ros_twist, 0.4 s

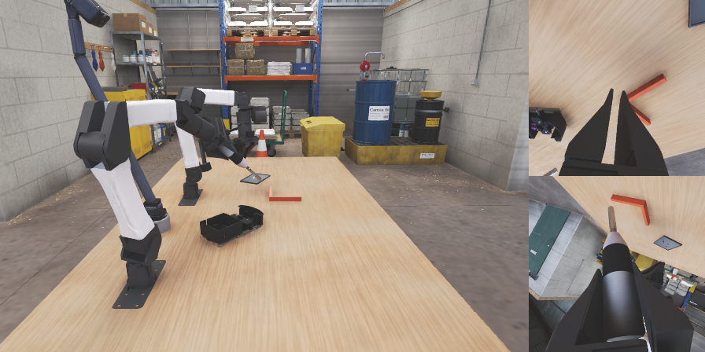R 263 11 253, 57 64 -52, -78 22 -59, 36. L 278 353 156, 8 -15 -99, 83 56 -2, 10. Camera 368 -1014 498, 0 96 -30, 100 -1 -1

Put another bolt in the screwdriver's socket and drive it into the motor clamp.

right_twist: {linear: {x: 0.005, y: 0.003, z: 0.008}, angular: {x: 0.03, y: -0.05, z: 0.01}}
right_gripper: {position: 0.026}
left_twist: {linear: {x: 0.059, y: 0.172, z: -0.093}, angular: {x: 0.17, y: 0.00, z: -0.39}}
left_gripper: {position: 0.010}
